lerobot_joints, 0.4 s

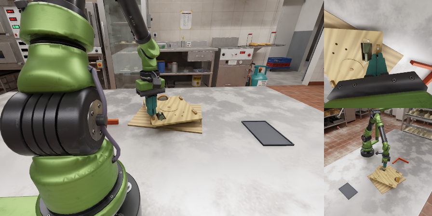R joints 1 22 -17 119 -2 47 -63, 345 -96 59, 0 0 -100, -44 90 0, 5. Camera -174 -122 314, 90 -2 -43, -3 -100 -1
{"j1.pos": 0.5, "j2.pos": 21.9, "j3.pos": -17.3, "j4.pos": 118.8, "j5.pos": -2.4, "j6.pos": 47.3, "j7.pos": -63.0, "grip.pos": 5}

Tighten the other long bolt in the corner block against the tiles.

{"j1.pos": -6.5, "j2.pos": 23.4, "j3.pos": -26.1, "j4.pos": 118.5, "j5.pos": 2.6, "j6.pos": 48.3, "j7.pos": -32.3, "grip.pos": 7}
